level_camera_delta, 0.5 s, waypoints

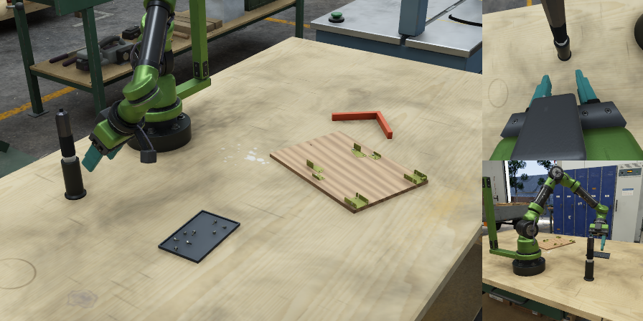R -303 618 1149, -53 78 33, 53 0 85, 50. Camera 1503, -1 48 88, 100 2 0

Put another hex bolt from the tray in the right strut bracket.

R586531464495435481458
